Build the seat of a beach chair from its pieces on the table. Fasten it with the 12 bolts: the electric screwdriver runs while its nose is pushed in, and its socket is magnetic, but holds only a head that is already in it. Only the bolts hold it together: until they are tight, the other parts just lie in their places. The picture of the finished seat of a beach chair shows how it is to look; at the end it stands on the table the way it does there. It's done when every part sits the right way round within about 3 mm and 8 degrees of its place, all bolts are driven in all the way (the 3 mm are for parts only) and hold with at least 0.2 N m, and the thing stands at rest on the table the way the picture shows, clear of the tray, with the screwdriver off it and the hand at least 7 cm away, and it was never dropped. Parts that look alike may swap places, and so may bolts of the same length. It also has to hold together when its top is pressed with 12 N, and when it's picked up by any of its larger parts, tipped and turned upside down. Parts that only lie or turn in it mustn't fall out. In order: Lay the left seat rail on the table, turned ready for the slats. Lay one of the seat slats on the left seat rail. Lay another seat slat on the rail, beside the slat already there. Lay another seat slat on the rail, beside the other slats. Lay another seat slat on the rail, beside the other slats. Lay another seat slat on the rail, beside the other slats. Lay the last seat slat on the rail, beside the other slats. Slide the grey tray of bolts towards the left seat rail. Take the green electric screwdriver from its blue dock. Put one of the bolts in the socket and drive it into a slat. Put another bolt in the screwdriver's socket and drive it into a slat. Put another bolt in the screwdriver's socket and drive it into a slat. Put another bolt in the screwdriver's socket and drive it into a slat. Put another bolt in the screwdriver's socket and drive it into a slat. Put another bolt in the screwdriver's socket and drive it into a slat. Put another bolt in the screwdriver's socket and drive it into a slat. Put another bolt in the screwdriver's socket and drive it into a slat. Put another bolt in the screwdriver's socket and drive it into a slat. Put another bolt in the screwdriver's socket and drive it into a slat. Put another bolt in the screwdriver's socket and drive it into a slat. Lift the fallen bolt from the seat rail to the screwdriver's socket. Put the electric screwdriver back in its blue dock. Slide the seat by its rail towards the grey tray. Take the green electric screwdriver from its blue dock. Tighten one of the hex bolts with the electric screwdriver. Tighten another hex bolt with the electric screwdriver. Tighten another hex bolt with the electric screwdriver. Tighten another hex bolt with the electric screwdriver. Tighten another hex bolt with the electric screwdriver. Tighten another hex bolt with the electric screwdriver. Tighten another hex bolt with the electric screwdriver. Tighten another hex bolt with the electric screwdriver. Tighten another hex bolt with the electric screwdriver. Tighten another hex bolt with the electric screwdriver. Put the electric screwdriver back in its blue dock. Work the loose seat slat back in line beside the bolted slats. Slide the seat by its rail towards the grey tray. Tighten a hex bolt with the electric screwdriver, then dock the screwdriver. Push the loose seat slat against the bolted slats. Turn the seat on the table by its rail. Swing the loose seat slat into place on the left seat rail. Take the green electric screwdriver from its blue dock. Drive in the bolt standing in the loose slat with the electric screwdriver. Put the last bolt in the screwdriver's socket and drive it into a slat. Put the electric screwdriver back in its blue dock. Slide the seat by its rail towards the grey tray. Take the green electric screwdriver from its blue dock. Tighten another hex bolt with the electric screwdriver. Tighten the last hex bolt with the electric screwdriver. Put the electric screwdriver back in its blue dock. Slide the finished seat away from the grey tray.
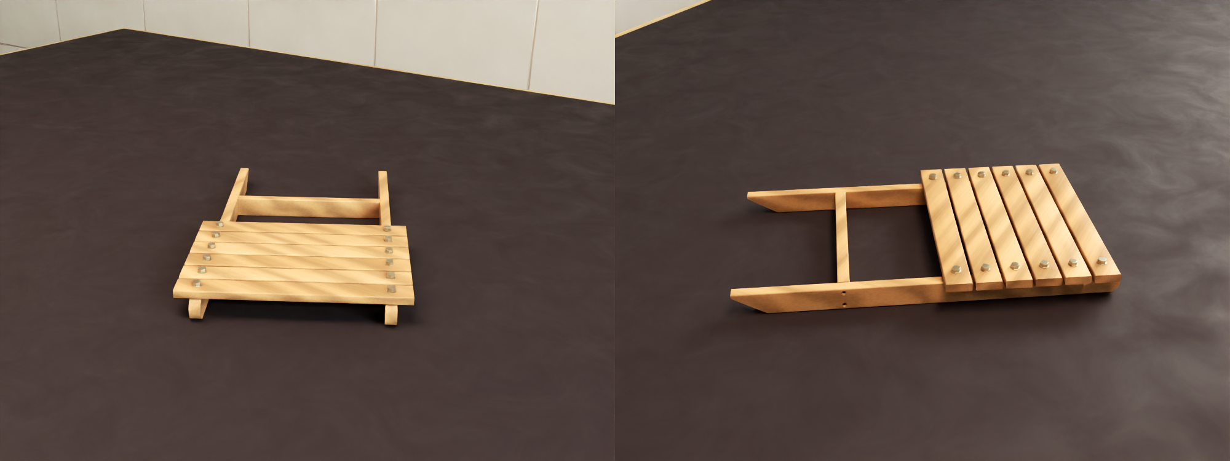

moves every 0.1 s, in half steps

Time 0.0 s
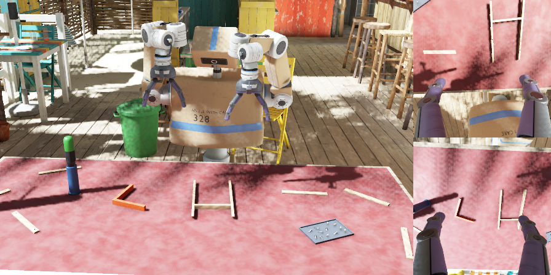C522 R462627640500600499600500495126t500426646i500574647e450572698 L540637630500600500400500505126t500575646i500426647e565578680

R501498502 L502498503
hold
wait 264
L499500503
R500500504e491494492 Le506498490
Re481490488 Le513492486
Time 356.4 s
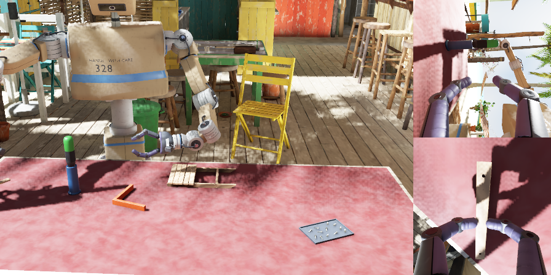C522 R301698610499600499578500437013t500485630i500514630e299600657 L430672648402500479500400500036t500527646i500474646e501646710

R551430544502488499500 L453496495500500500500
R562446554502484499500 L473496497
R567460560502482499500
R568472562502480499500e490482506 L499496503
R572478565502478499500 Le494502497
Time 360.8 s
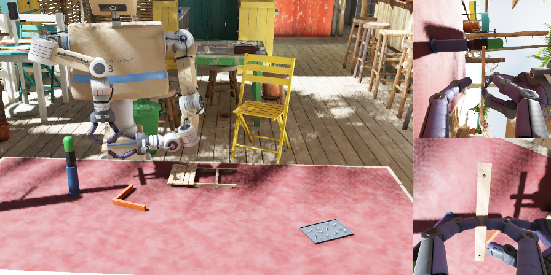C522 R402672649500600499598500521012t500485630i500513630e354580648 L408671644402500480500400500036t500527646i500474646e485648706

L471494498
L484494500
hold
L499496503
Lt500495500i500504500
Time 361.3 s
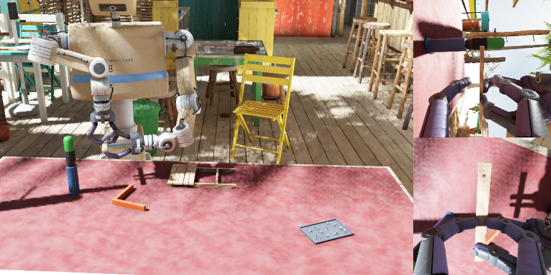C522 R402672649500600499598500521012t500485630i500513630e355580648 L404671643402500480500400500036t500526646i500474646e482648705

hold
Lt500495500i500504500
Lt500495500i500504500
Lt500496500i500504500
Li500504500
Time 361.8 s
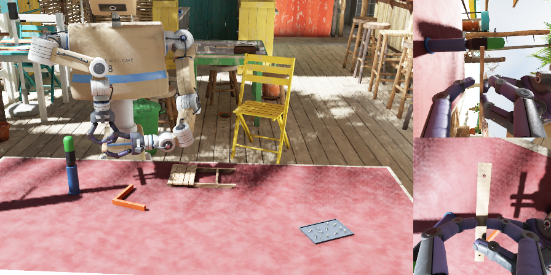C522 R402672649500600499598500521012t500485630i500513630e354580648 L404671643402500480500400500022t500518646i500480646e482648705

Lt500496499i500505499
Lt500491497i500512496
Lt500486494i500519492
Lt500481491i500526487
Lt500483491i500525486
Lt500483492i500524487
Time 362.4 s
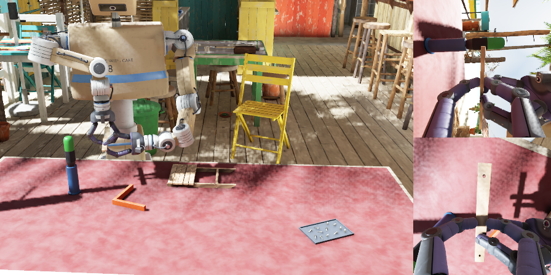C522 R402672649500600499598500521012t500485630i500513630e355580648 L404671643402500480500400500000t500508643i500491643e482648705

Li500524487
hold
Li500525486
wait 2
Rt500510494i500483490
R498498501t500505498i500492496
Rt500499500i500501500
R498500501t500497500i500503500
Rt500495500i500505500
Rt500492501i500508500
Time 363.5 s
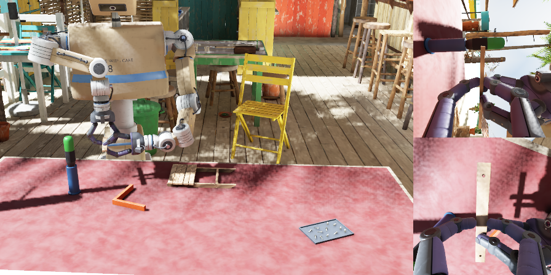C522 R402672649500600499598500521017t500482630i500516630e354580648 L404671643402500480500400500000t500508643i500491643e482648705

Rt500495500i500507500
R499498503t500498500i500504500
hold
hold
hold
R498480504
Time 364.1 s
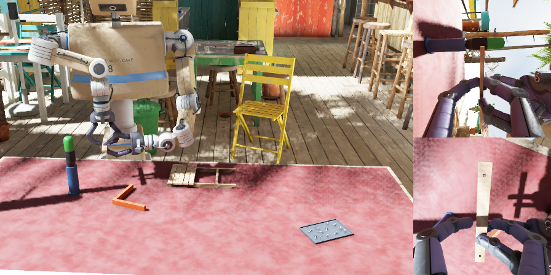C522 R402673649500600499598500521028t500478630i500522630e354580648 L404671643402500480500400500000t500508643i500491643e482648705

R495456503e494462506
R480432498e479434508 Le497494490
R459420494
R433434488
R411460482e415470501
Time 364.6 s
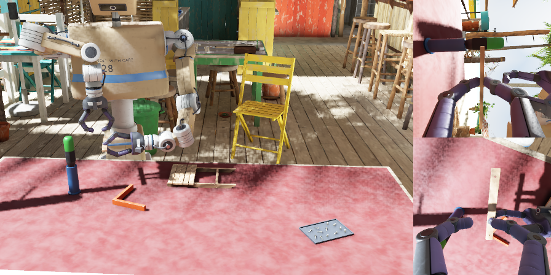C522 R394657647500600498598500521028t500478630i500522630e345567649 L404671643402500480500400500000t500508643i500491643e482648705

R413480481
R422486485
R441490490
R457494493
R475496496
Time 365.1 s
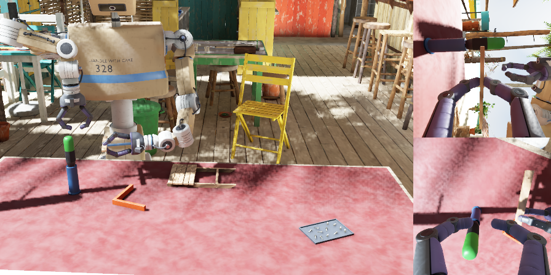C522 R376654643501600499598500521028t500478630i500522630e327564650 L404671643402500480500400500000t500508643i500491643e482648705

hold
hold
hold
hold
hold
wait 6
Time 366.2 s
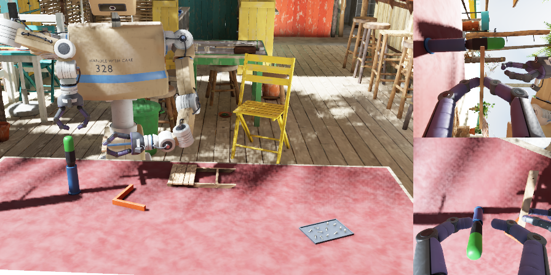C522 R375654643500600499598500521028t500478630i500522630e326564650 L404671643402500480500400500000t500508643i500491643e482648705

L505498504496502498500
L525498507484502493500
L545500511470502485500
L564502514453506474500
L576502516437510467500
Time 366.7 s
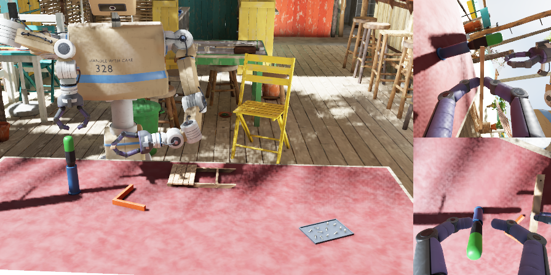C522 R375654643500600499598500521028t500478630i500522630e326564650 L414672645402509482486404526000t500508643i500491643e489648707

L578502515427514461500
L578502515421518460500e580472507
L571500515421524460500
L565502513422528462500e569456492
L562502511424532461500
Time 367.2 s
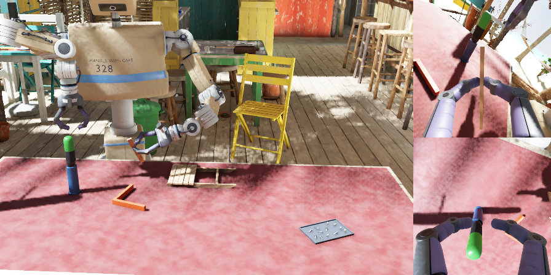C522 R375654643500600499598500521028t500478630i500522630e326564650 L434674648407533486471453583000t500508643i500491643e507642710

L562502511425536462500e556448486
L559502510428540463500
L559502510431544464500
L557502511431548464500
L556502509433550465500
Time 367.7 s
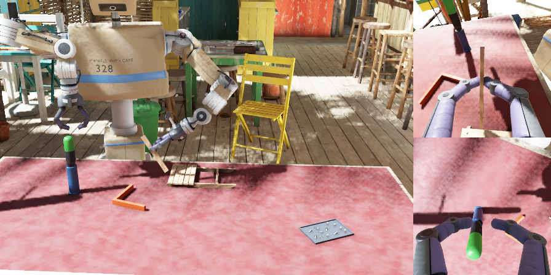C522 R375654643500600499598500521028t500478630i500522630e326564650 L450676650417555491503520598000t500508643i500491643e520630708

L557502511434556466500e529442483
L558502513437560467500
L560502512440562468500
L560502512445562469500e519446485
L567504512448566470500
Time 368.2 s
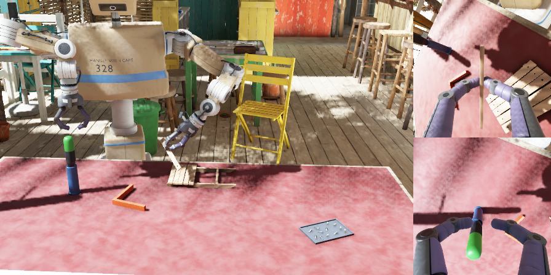C522 R375654643500600499598500521028t500478630i500522630e326564650 L466678652433574497559556558000t500508643i500491643e527616706

L573504513451570471500e513446486
L571506515457568474500
L569508516464562477500e508452491
L561508513474548483500
L555512512481534488500
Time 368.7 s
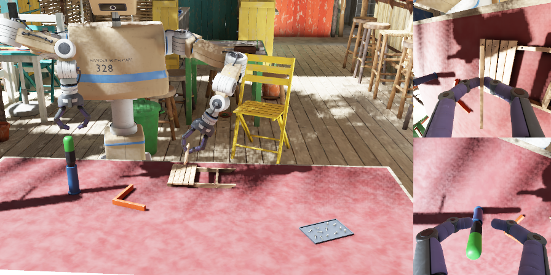C522 R375654643500600499598500521028t500478630i500522630e326564650 L484681655448585502585552501000t500508643i500491643e531604705

L561528513492516493500
L564544514
L541556511
L514556508
L499546505
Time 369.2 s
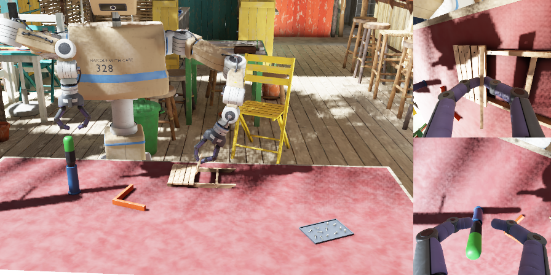C522 R376654643500600499598500521028t500478630i500522630e326564650 L495693658449586503586551496000t500508643i500491643e530607705

L493528504499500498500
L493514504
hold
hold
hold
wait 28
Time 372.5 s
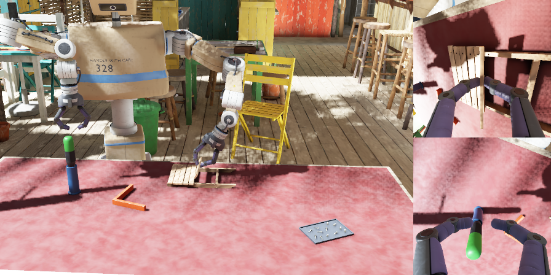C522 R375654643500600499598500521028t500478630i500522630e326564650 L495697658450586503586550495000t500508643i500491643e529610704

L498506501
L497520499
L497526502
L498520504t500486493i500522489
L498510504t500494497i500510496
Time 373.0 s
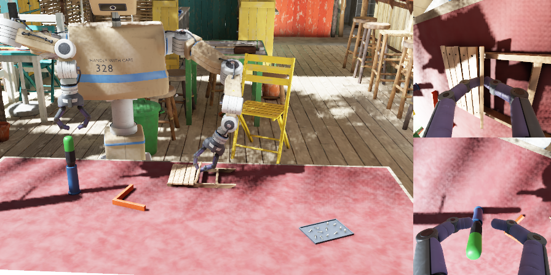C522 R375654643500600499598500521028t500478630i500522630e326564650 L495702658450586503586551495000t500508643i500491643e527612703

Lt500501500i500499500
Lt500503500i500497500
Lt500504500i500496500
Li500497500
Lt500503500
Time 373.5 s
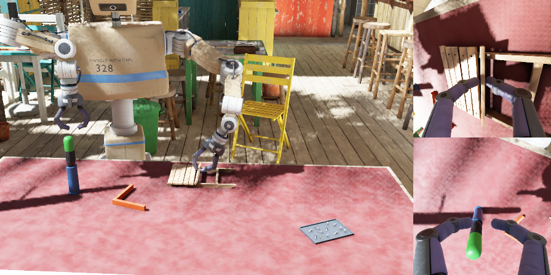C522 R375654643500600499598500521028t500478630i500522630e326564650 L494702658450586503586550495009t500513644i500487644e527612703

Lt500505501i500496501
Lt500505502i500495502
L501496502t500505502i500495502
L504498502i500496502
L505498501t500502501i500497501
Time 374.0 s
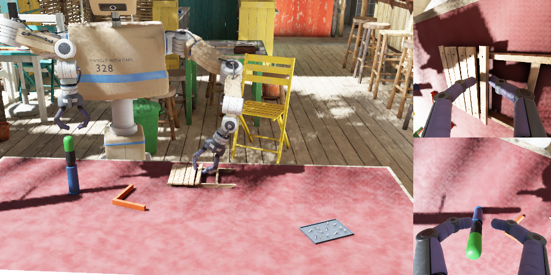C522 R375654643500600499598500521028t500478630i500522630e326564650 L495703658450586503586550495021t500519646i500482646e527612703

L507496500
L512496500t500501500
L513496502
L513486502502498499500
L513476502503496498500
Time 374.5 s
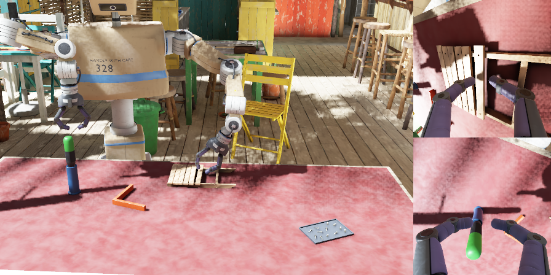C522 R375654643500600499598500521028t500478630i500522630e326564650 L499701657450586503586550497023t500520646i500480646e526612702

L507474500511484498500
L504480500518470499500t500504500i500496500
L503484498527454498500
L504486495534440499500
L505486493540430498500t500507500i500493500
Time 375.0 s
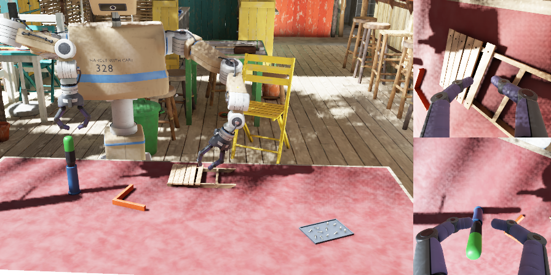C522 R375654643500600499598500521028t500478630i500522630e326564650 L501697656450586503580545539031t500524646i500477646e526610701

L505488493542428497500t500503500i500496500e487494482
L502490492542428497500t500510500i500489500
L503490489540428498500t500503500i500496500e485488478
L503492489540428498500t500513500i500487500
L505494488540430498500t500503500i500497500e474492471
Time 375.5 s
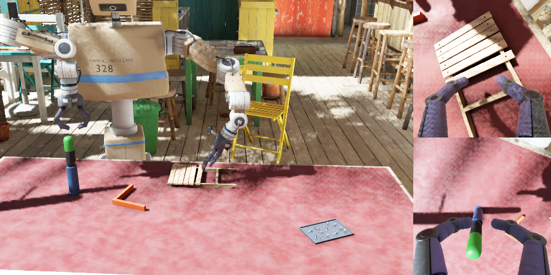C522 R375654643500600499598500521028t500478630i500522630e326564650 L503696652450586503536518592054t500536646i500465647e523609697

L502500492534440499500t500514500i500486500
L502502492527452498500t500503500i500496500e475500477
L499508498517470497500t500510500i500489500
L498510501508484498500
L498508504503494498500
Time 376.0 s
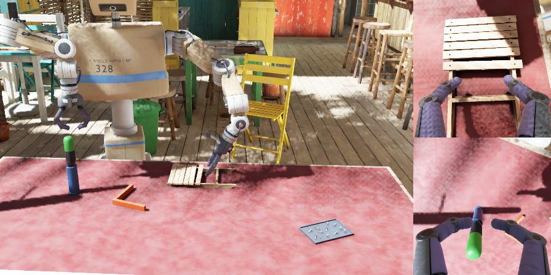C522 R375654643500600499598500521028t500478630i500522630e326564650 L504699650450587502506501600077t500547646i500454647e519609693

hold
hold
hold
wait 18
L493500504
L487510505
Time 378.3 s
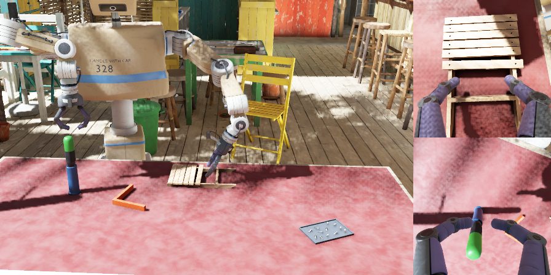C522 R375654643500600499598500521028t500478630i500522630e326564650 L504699650450587503506500600079t500548646i500452647e518610692

L481518507500498500500
L481520507
L481516507
L480508505
L481500504
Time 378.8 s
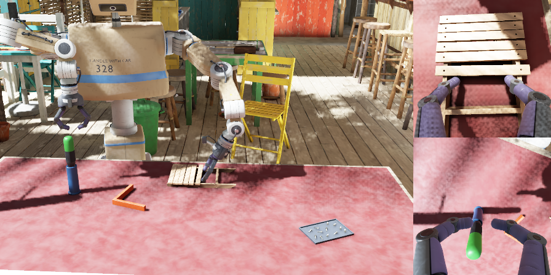C522 R375654643500600499598500521028t500478630i500522630e326564650 L500704650450587502505500600079t500548646i500452647e517613693

L489496504
L491494505
hold
hold
hold
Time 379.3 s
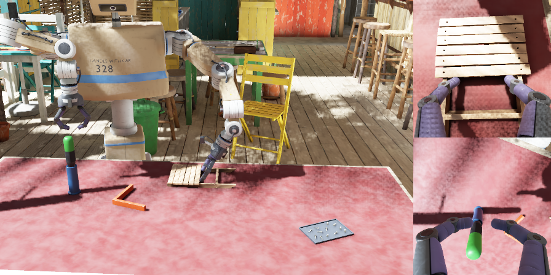C522 R375654643500600499598500521028t500478630i500522630e326564650 L499704651450587502505500600079t500548646i500452647e518613694

hold
hold
hold
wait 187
L502488503
L509474504500500496500
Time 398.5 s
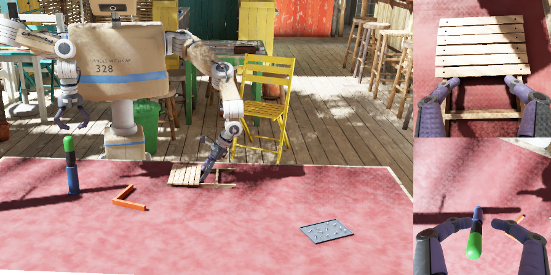C522 R375654643500600499598500521028t500478630i500522630e326564650 L499704650450587502505500600079t500548646i500452647e518613694

L506458506500500484500
L495444507501500465500
L486432504498502448500e532454516
L480426502495502440500e505436485
L480432502497500446500e483432466
